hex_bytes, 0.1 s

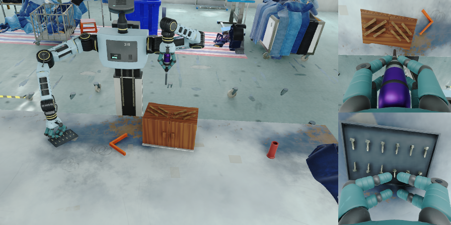R -633 1077 1290, 9 99 -7, -58 0 -81, 7, tips 18 -12 109, 19 12 109, -19 12 109, -19 -12 109. L 15 613 1373, 0 100 0, -100 0 1, 10, tips 18 13 130, 19 -13 130, -19 -8 129, -19 7 130. Base. Camera 1832, 3 56 83, 100 -5 0

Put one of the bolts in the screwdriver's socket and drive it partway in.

800800800800800800FFA800800800800800800800800800800800800800800800800800800FFF800800800800800800800800800800800800800800800
